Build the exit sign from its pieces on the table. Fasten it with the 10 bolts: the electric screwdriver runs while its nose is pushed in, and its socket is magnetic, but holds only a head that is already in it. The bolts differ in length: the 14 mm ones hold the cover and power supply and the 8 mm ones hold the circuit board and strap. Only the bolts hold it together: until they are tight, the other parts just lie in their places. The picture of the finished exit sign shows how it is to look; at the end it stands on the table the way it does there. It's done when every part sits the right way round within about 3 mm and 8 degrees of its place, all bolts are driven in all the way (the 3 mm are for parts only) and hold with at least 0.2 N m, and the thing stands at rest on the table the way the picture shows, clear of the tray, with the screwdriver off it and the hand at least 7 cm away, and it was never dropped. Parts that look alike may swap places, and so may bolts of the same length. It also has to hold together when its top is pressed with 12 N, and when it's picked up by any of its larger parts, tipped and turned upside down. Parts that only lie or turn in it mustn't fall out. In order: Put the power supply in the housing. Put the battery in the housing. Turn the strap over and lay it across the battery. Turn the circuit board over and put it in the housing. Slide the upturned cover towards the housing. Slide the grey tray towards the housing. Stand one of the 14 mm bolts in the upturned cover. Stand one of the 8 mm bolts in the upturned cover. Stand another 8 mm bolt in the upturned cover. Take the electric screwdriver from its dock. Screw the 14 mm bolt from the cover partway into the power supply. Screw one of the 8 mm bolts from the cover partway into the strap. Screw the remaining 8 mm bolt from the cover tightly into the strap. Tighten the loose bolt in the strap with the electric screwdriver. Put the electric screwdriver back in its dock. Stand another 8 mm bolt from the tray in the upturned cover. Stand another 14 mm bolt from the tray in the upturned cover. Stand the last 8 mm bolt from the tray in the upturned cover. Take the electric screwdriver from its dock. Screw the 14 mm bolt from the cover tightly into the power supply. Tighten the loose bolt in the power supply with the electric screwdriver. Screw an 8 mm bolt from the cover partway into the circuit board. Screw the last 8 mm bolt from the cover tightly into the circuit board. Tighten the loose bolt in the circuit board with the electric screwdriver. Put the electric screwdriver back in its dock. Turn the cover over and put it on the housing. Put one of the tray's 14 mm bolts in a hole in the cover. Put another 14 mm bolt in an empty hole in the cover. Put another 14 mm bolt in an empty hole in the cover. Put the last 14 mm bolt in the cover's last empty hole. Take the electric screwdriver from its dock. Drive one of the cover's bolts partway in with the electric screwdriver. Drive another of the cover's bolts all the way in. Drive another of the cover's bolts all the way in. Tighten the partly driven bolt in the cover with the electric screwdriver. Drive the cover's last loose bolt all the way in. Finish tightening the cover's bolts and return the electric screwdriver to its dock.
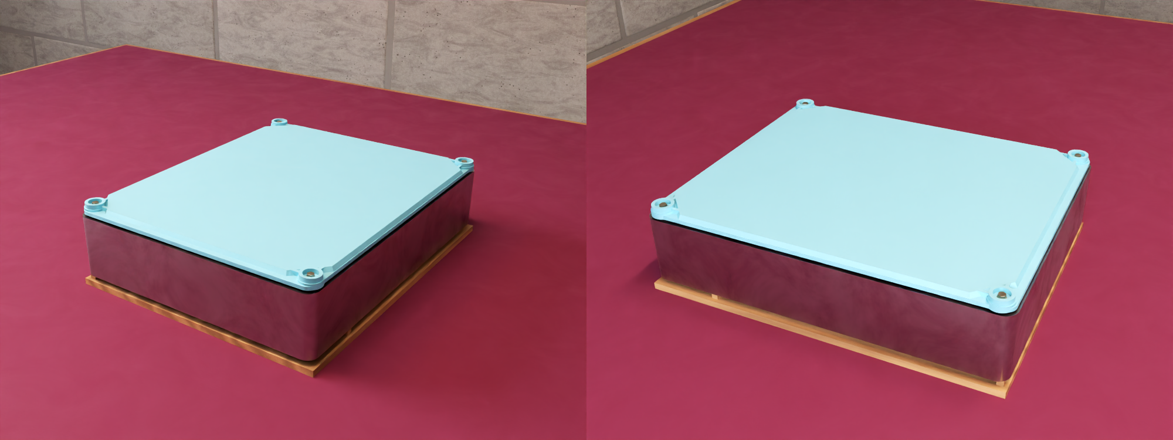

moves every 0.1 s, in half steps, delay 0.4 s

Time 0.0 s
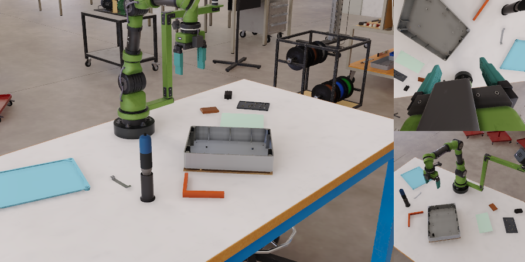C523 R498617652500600500429500429094e448571711

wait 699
R507504504500498500460
R520510514500492498460
R538518528501484496460
R553526543500474492500
R568532552500468490466
R576536558500466490500
R578542561500464490500
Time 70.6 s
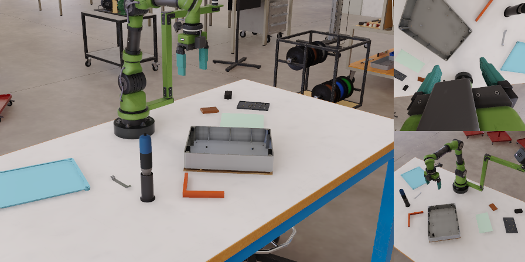C523 R503620656501600500434501425086e448571711

R581542563500462490500
R581542563499464488500
R581544563501464487500
R577544566502464489500
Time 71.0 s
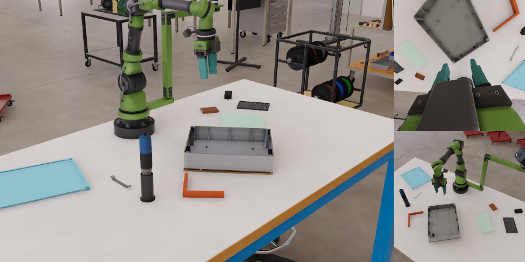C523 R518628668508600501455505411052e450572712

R575540573502464489500
R569538580501464487500
R561538584501464487500
R552536588502464489500
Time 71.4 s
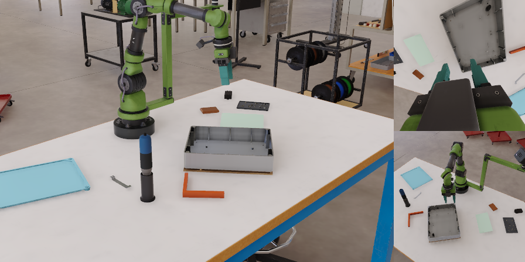C523 R536637682515599505482507402052e456573710

R543536593504466489500
R535534596504468491500
R531532595504468491500
R530534598504468491500
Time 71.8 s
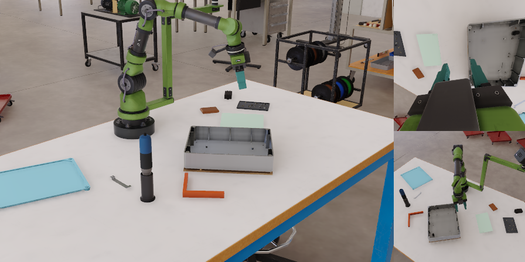C523 R549645700521597511510509401052e462575709

R530538598504470491500
R532540599504470489500
R530538602504468489500
R527534603504468491500
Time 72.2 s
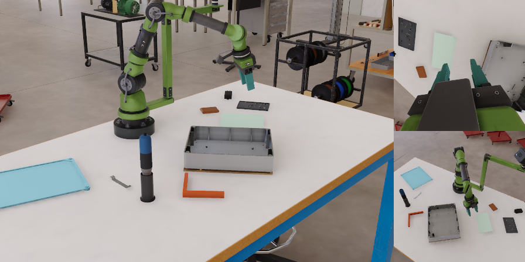C523 R557653721524595519534510406052e468577710

R519534598504470491500
R511534598504470491500
R502534602506470490500
R492532603506470492500
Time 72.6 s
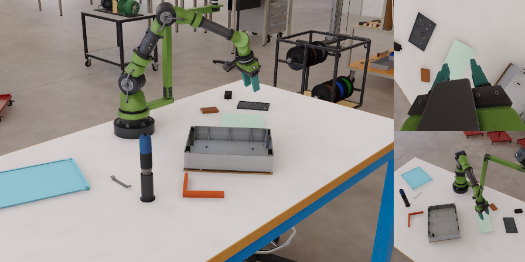C523 R563661743525593527555509417052e477581712

R483530603506470492500
R480530604506472492500
R474530605506474492500
R473530603506474492500
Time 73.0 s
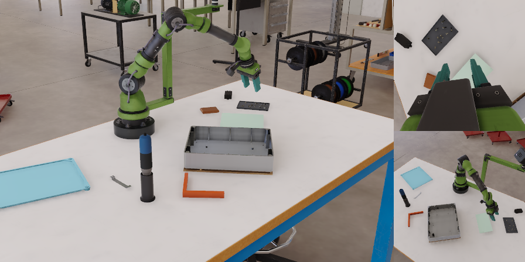C523 R564669765524590536573508432052e485586715

R471530602507472494500
R468530600507472494500
R467528602506474492500
R465530603506474492500
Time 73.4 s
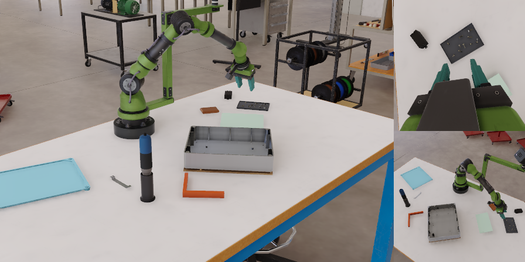C523 R559675788520587545586506449052e491590721

R467532604507474494500
R471532602507474494500
R473530593505476495500
R476526573505480495500
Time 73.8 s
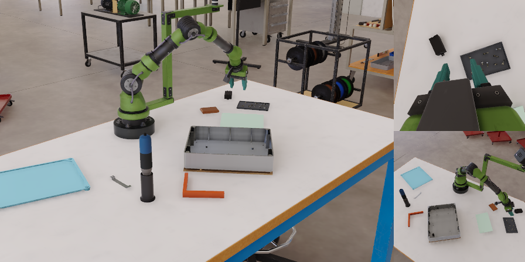C523 R551682810514584552595504468052e497597729

R483518551503486495500e517534521
R492510529501492498500
R498504511
hold
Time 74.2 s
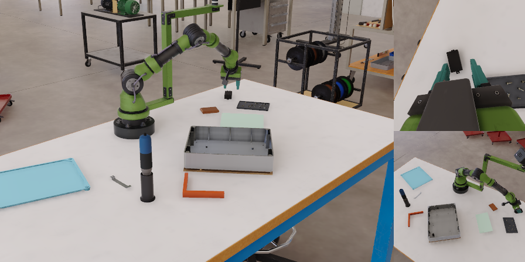C523 R545689830507582557599501486052e502607739

hold
hold
hold
hold
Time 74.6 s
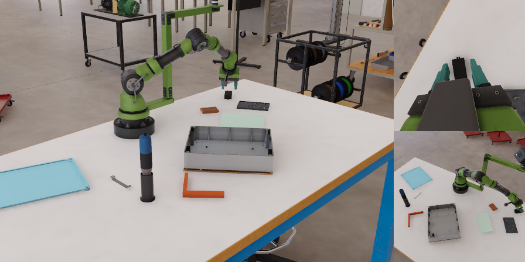C523 R544690834506581558599500489052e504610741

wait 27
R500502500
R498512500
R496522501
R496530501
R497532503e514522497
R496530501
R500522500
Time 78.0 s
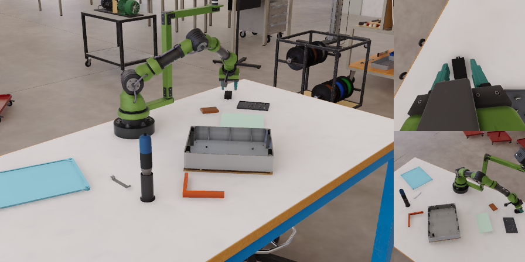C523 R544692834506581558599500489052e504611741

R500512500
hold
hold
hold
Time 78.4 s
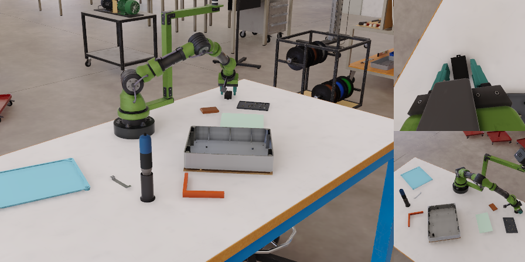C523 R543699834506581558599500489052e507615741

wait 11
R500500500502500500494
hold
hold
hold
hold
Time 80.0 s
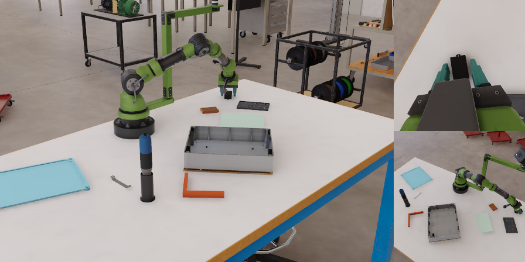C523 R543699834506581558599500489052e507615741

R500500500500500500494
hold
R500500500500500500494
hold
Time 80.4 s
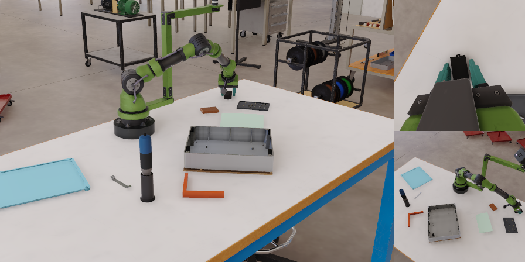C523 R543699834506581559599500489046e507615740

R500500500498500500494
hold
R500500500500500500494
hold
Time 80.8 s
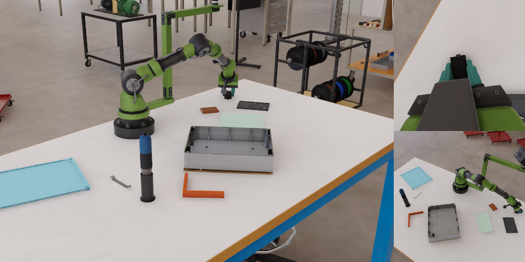C523 R543699834506581559599500489035e507615740

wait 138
R500498500
R498488499
R498474499
R498456499
R498444499
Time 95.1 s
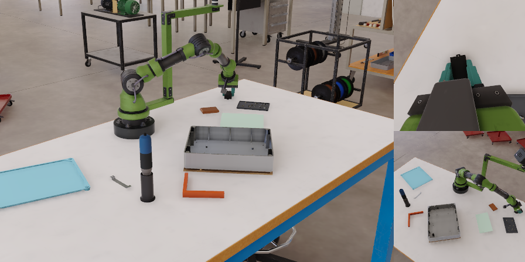C523 R543699834506581558599500489035e507615741

R500436500
R502436500
R502450500
R500468502
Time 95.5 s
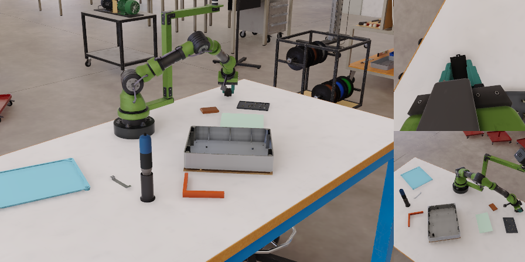C523 R543692834506581558599500489035e504610739

R500484502
hold
hold
hold
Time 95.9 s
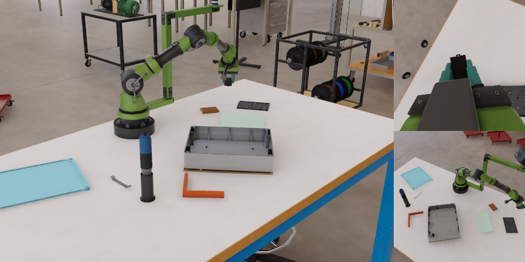C523 R543681834506581558599500489035e502606738

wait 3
R503502495
R510504483500504500500
R518508465500508500500e493486487
R528512446500514500500e488476482
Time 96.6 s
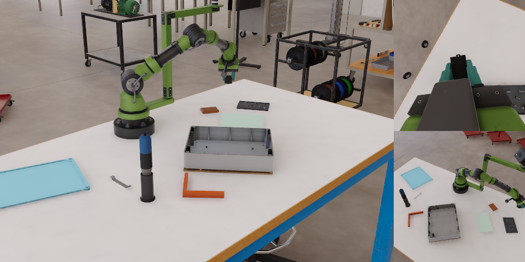C523 R543679834506581558599500489035e502605738

R540516427500520500500e486474475
R550518408500526500500e484472469
R555518388500534500500e481470465
R562516370500540500500e479468462
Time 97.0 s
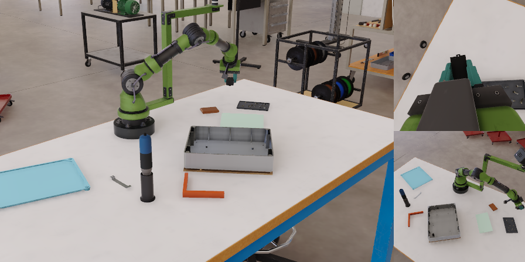C523 R547681827510581558599500483035e500603735

R563512351500544500500e475468463
R561508335500550500500e473468463
R558502322500556500500e468468462
R550496311498558500500e467470467
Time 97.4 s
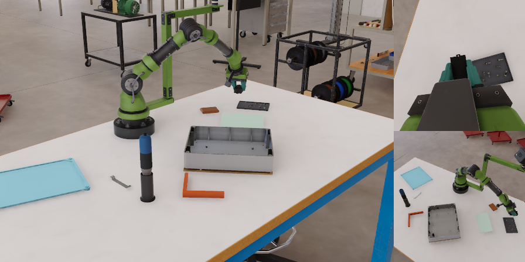C523 R559684803524581554592500460035e497596728

R537490302498560500500e464470471
R524488299500562500500e463472476
R508484309500558500500e465474484
R495484335498552499500
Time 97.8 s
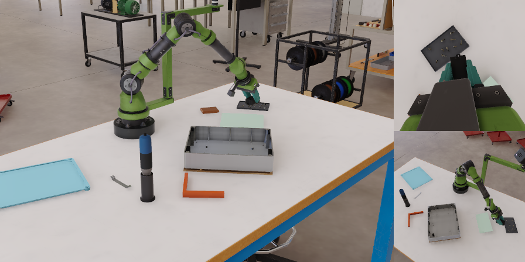C523 R571685765543581540569500427035e490589719

R490486371498542499500e477484497
R488490406500530500500
R488492441500518500500
R493496469500510500500
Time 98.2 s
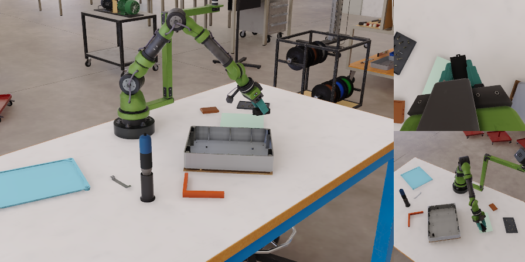C523 R573682724556580518532499405035e483584714

hold
hold
R500500502
hold
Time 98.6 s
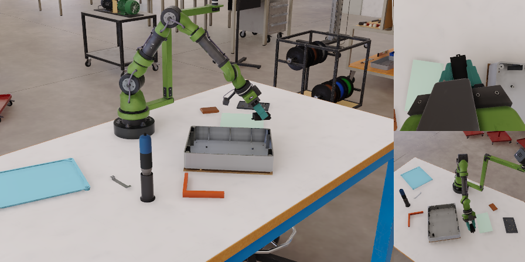C523 R571680710559580509516499401035e480582713

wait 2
R500502500
R500510500e507504502
R500522498
R500538500
R500552500
R500556502
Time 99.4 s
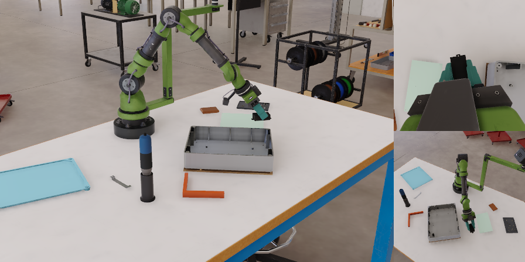C523 R571680710559580509516499401035e480583714

R500552502
R500540502
R500526500
R500512500
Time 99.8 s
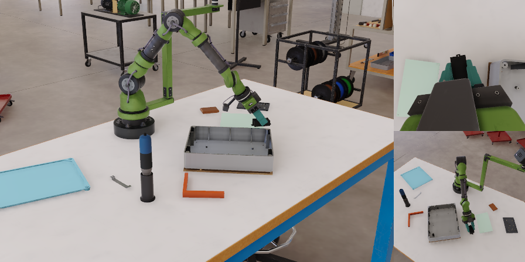C523 R571690710559580509516499401035e485587705

hold
R500500500
hold
hold
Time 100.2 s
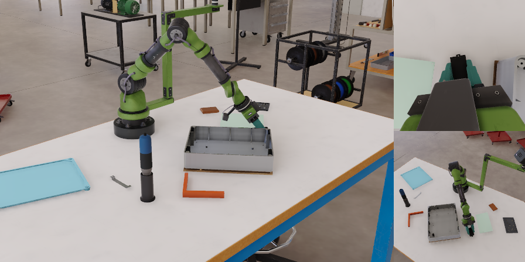C523 R571697710559580509516499401035e487593695

hold
R500502500
R500506500
R498508500
R498508499
R500508500
R500508498
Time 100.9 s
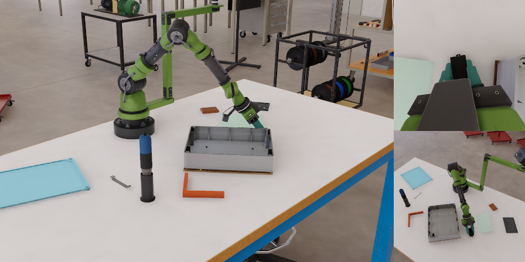C523 R571698710559580509516499401035e487593694

R500500500
hold
hold
hold
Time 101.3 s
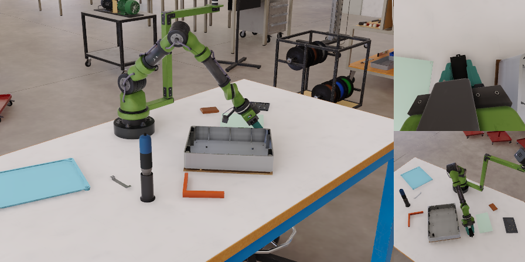C523 R571699710559580509516500401035e487594692

hold
hold
hold
R500500498500500500514
R500500498500502500511
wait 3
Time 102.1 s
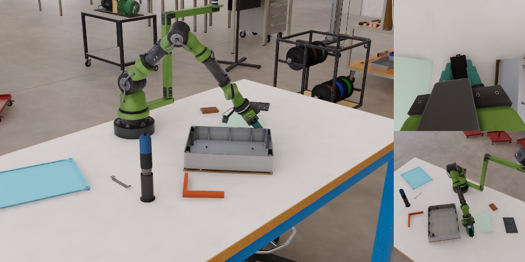C523 R571699710559580509516499401035e487594692

hold
hold
hold
hold
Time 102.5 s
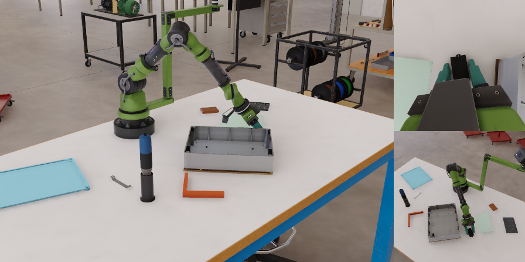C523 R571699710559580509515499401046e487594692

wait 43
R500492500
R502478500500498500530
R502460500
R502442501
R501442504505510505500
R499458504511526514500
R497476503517538521500
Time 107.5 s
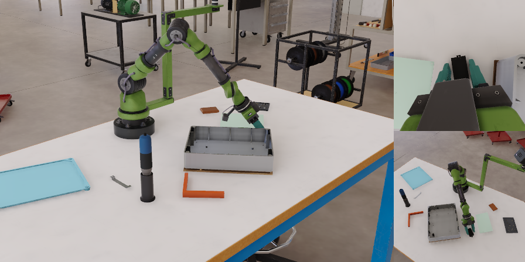C523 R571694710559580509516499401046e486590699

R496488501520546524500e508506566
R495500503521554528500e513512544
R495504505521558528500e516516531
R495504505521558526500e517516521
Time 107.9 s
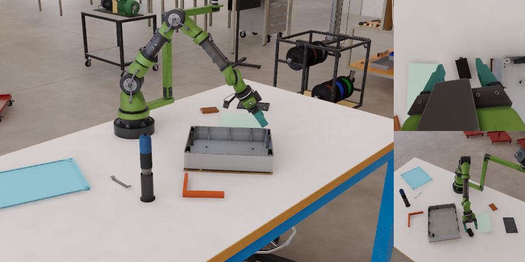C523 R571685711553585507500508400076e484585722

R495502505519558526500e519516510
R495502505517560527500e519516504
R495504505514560525500e521518501
R493502506510560524500e520518497
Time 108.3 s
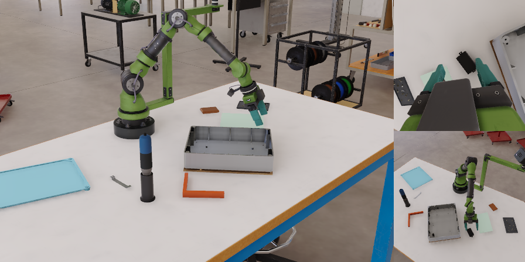C523 R570685712537593502458519411076e487588729

R494502508508562525500e521520493
R496500507506560523500e524522490
R496502507505556521500e524522488
R497506505505546519500e523522486
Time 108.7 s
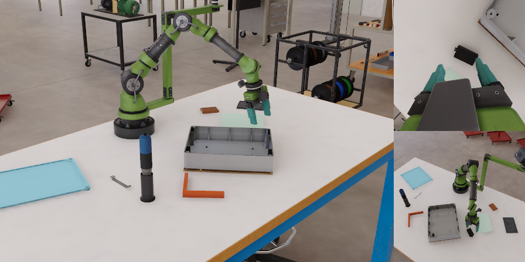C523 R569685713519598500421515441076e492591730

R499516502503528512500
R500522500501512504500
R500514500
R500504500
